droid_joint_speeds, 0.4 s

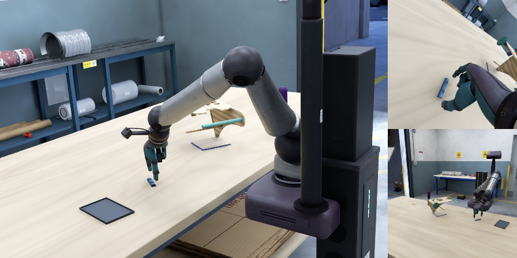R joints -83 40 -68 110 8 33 57, 493 157 40, 0 1 -100, 82 -57 0, 48, tips 15 4 124, 15 90 125, 7 43 74, -10 40 66, -21 39 59. Torso joints 498. Base. Camera -556 1250 622, 60 -75 -28, -79 -60 -6

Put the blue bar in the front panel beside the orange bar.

[0.06, 0.05, 0.07, -0.02, 0.03, -0.04, 0.00, 0.50, 0.000, 0.000, 0.000, 0.000, 0.000, 0.000, 0.000, 0.000, 0.000, 0.000, 0.000, 0.000, 0.000, 0.000, 0.000, 0.000, 0.000, 0.000, 0.000]
